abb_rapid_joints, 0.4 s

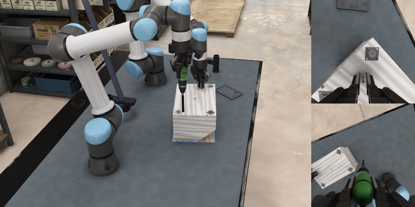R joints 4 -16 89 73 90 24, 407 -260 444, 0 0 -100, -35 -94 0, 35. L joints 24 -2 117 117 90 81, 414 111 189, 4 -2 -100, 83 -55 4, 13. Camera 736 -1582 1143, -28 80 -53, 95 29 -6
T_ROB_R: MoveAbsJ [4.2,-16.1,89.4,73.3,89.9,24.5], vmax, fine, tool0;
T_ROB_R: g_MoveTo 34.8;
T_ROB_L: MoveAbsJ [24.3,-2.1,116.7,116.8,89.7,81.0], vmax, fine, tool0;
T_ROB_L: g_MoveTo 13.0;

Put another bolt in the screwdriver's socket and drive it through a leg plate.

T_ROB_R: MoveAbsJ [4.2,-16.1,89.2,73.2,89.9,24.5], vmax, fine, tool0;
T_ROB_R: g_MoveTo 25.0;
T_ROB_L: MoveAbsJ [24.3,-2.0,117.0,117.3,89.7,81.0], vmax, fine, tool0;
